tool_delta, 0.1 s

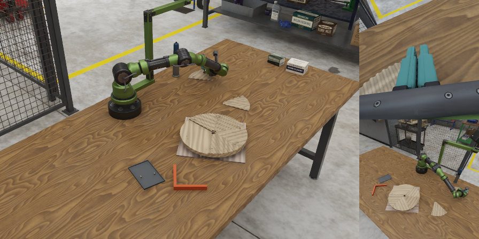R 164 1039 2074, -41 34 84, 90 1 44, 6. Camera 1079, 1 57 82, 100 -2 0

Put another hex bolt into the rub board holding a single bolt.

R494506502500500500498
